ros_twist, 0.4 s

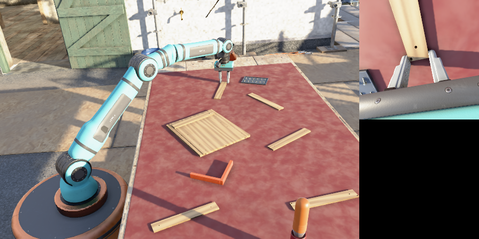R 865 613 12, 0 -1 -100, -96 29 -1, 34. Base. Camera 653 -1273 832, -4 87 -49, 100 0 -8

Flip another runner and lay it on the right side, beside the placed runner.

twist: {linear: {x: 0.003, y: -0.004, z: 0.122}, angular: {x: 0.00, y: 0.00, z: 0.00}}
gripper: {position: 0.033}
cmd_vel: {linear: {x: 0.000, y: 0.000}, angular: {z: 0.000}}
